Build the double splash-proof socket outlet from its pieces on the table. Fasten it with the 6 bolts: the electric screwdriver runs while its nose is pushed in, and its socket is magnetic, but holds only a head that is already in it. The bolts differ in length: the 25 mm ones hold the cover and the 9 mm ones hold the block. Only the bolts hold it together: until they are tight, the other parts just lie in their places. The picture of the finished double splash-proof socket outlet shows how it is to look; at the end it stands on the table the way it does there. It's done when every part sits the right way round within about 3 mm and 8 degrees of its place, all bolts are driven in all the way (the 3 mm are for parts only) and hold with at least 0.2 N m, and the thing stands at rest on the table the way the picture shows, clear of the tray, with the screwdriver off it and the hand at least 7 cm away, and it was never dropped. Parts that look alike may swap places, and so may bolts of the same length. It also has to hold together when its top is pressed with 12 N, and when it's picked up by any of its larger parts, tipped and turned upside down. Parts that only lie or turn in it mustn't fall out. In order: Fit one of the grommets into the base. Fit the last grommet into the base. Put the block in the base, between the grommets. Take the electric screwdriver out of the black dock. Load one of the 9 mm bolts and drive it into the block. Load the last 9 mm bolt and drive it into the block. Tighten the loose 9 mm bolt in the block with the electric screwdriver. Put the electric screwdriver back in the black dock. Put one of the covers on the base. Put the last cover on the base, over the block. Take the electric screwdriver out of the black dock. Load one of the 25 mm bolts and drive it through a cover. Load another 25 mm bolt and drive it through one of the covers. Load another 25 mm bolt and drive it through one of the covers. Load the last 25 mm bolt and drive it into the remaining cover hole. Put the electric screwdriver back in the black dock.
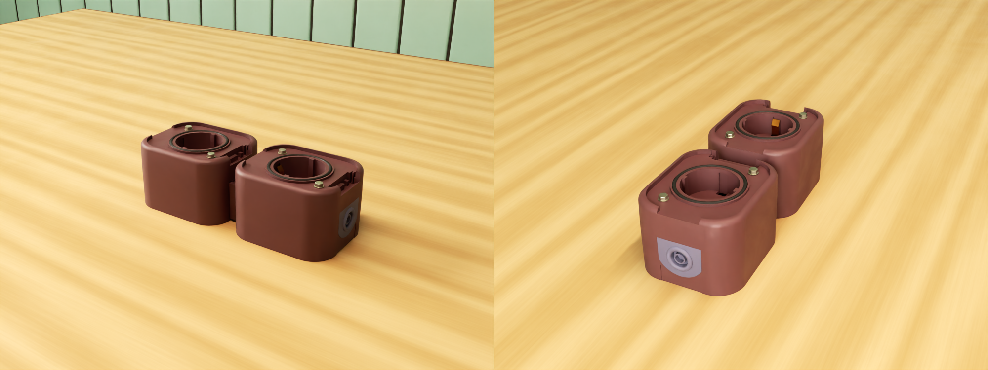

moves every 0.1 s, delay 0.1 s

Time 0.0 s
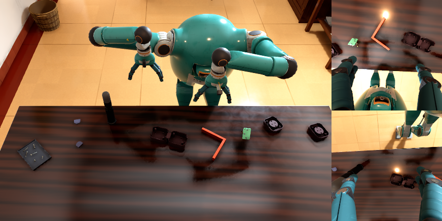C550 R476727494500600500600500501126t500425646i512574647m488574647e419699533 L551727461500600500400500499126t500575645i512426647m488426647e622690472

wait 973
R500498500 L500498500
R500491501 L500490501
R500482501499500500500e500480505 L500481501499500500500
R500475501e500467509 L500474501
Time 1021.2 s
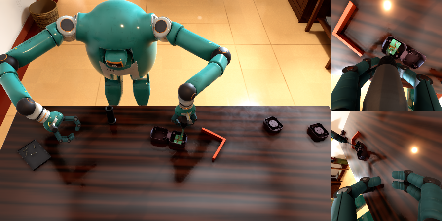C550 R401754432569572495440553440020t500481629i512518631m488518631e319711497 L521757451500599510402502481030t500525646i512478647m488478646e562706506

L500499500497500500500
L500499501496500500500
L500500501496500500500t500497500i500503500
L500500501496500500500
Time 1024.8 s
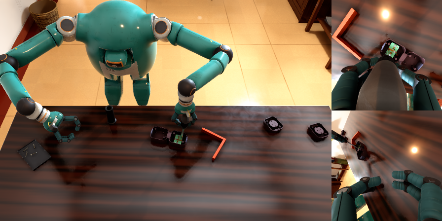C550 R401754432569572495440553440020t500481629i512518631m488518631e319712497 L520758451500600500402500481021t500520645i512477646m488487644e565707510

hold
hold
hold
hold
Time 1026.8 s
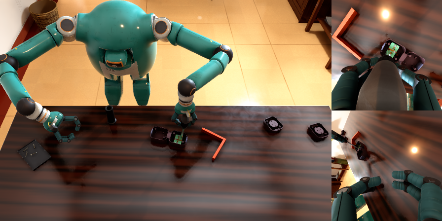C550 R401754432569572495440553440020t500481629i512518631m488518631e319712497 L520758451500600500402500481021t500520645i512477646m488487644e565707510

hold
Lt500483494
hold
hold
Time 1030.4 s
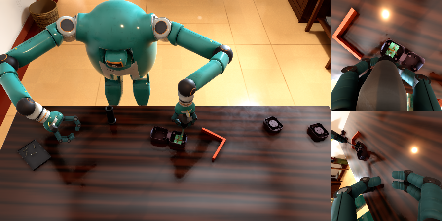C550 R401754432569572495440553440020t500481629i512518631m488518631e319712497 L520758451500600500402500481021t500520645i512477646m488487644e565707510

Lt500484494
hold
Lm500505498
hold
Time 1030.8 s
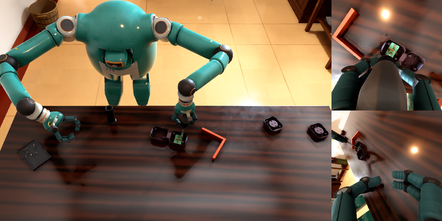C550 R401754432569572495440553440020t500481629i512518631m488518631e319712497 L520758451500600500402500481021t500520645i512477646m488487644e565707510

hold
hold
hold
hold
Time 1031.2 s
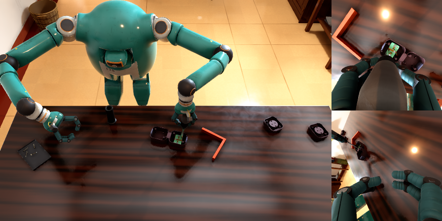C550 R401754432569572495440553440020t500481629i512518631m488518631e319712497 L520758451500600500402500481021t500520645i512477646m488487644e565707510

hold
hold
Li500520493
hold
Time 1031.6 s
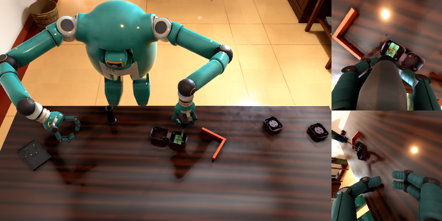C550 R401754432569572495440553440020t500481629i512518631m488518631e319712497 L520758451500600500402500481021t500520645i512477646m488487644e565707510

hold
hold
hold
hold
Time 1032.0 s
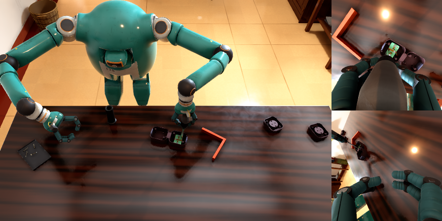C550 R401754432569572495440553440020t500481629i512518631m488518631e319712497 L520758451500600500402500481021t500520645i512477646m488487644e565707510

hold
hold
hold
hold
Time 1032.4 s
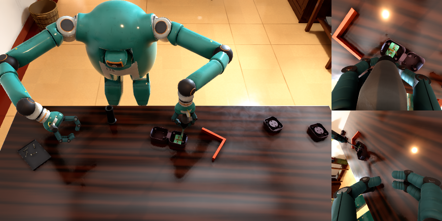C550 R401754432569572495440553440020t500481629i512518631m488518631e319712497 L520758451500600500402500481021t500520645i512477646m488487644e565707510

hold
hold
hold
hold
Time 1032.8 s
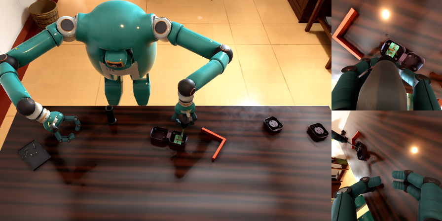C550 R401754432569572495440553440020t500481629i512518631m488518631e319712497 L520758451500600500402500481021t500520645i512477646m488487644e565707510

hold
hold
hold
hold
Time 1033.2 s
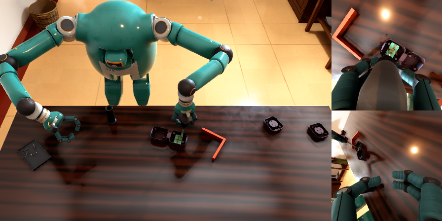C550 R401754432569572495440553440020t500481629i512518631m488518631e319712497 L520758451500600500402500481021t500520645i512477646m488487644e565707510

hold
hold
hold
hold
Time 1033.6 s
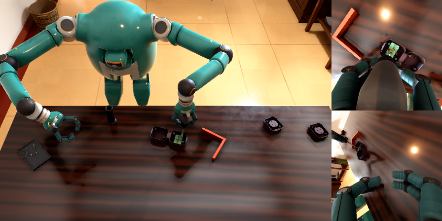C550 R401754432569572495440553440020t500481629i512518631m488518631e319712497 L520758451500600500402500481021t500520645i512477646m488487644e565707510

hold
hold
hold
hold
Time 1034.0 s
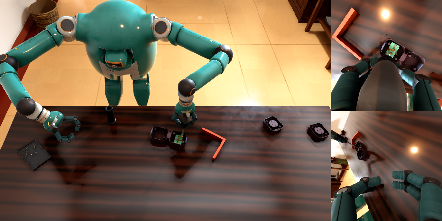C550 R401754432569572495440553440020t500481629i512518631m488518631e319712497 L520758451500600500402500481021t500520645i512477646m488487644e565707510

hold
hold
hold
hold
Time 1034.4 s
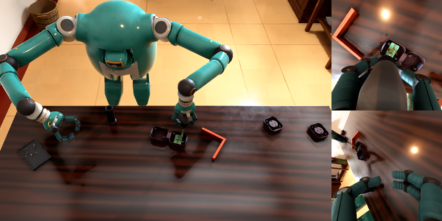C550 R401754432569572495440553440020t500481629i512518631m488518631e319712497 L520758451500600500402500481021t500520645i512477646m488487644e565707510

hold
hold
hold
hold
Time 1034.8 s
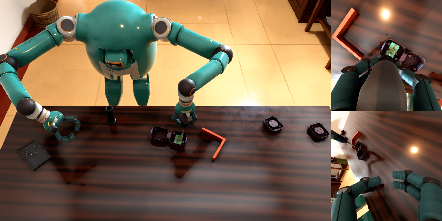C550 R401754432569572495440553440020t500481629i512518631m488518631e319712497 L520758451500600500402500481021t500520645i512477646m488487644e565707510

hold
hold
hold
hold
